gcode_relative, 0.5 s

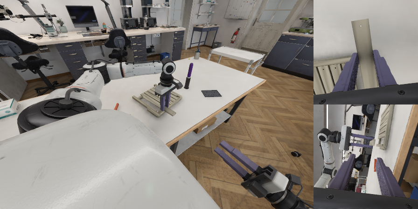R 449 82 900, 0 100 0, 0 0 -100, 46. L 431 430 870, -1 0 -100, -98 -22 1, 33. Base. Head 55 42. Camera 118 69 1320, 43 61 -67, 82 -57 0

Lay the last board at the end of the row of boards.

T2 G91 G1 X-0.2 Y93.4 Z-26.3 A0.1 B-0.1 C-0.6 S27.0
